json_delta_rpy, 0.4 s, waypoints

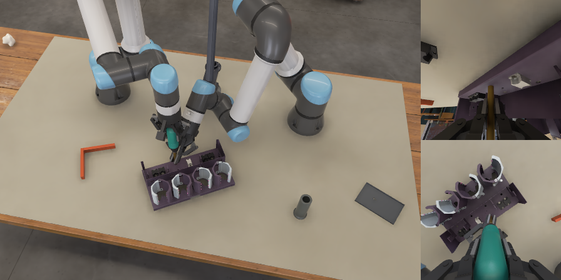R 377 -55 965, -3 0 -100, -9 -100 0, 36. L 373 -53 821, 69 -25 -68, 35 94 0, 9. Camera 1122 219 2011, -58 -11 -81, -19 98 0

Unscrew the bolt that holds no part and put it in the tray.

{"right": {"rotation": {"roll": 0.0, "pitch": -0.1, "yaw": 0.0}, "grip": 0.31}, "left": {"position": {"x": -0.3, "y": -0.4, "z": 0.0}, "rotation": {"roll": 0.0, "pitch": 0.0, "yaw": 0.5}, "grip": 0.01}}
